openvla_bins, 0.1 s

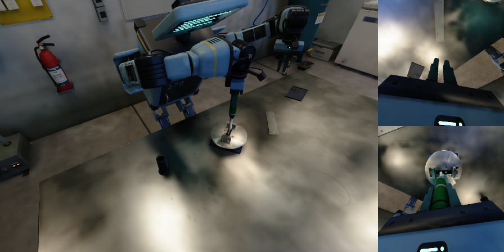R 190 -101 764, 5 73 68, -22 67 -71, 30. L 440 -273 863, 5 73 68, -90 -25 34, 13. Base. Camera 674, -5 -73 -68

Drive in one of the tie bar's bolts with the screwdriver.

128 129 129 128 128 128 1 128 128 128 128 128 128 30 128 128 128
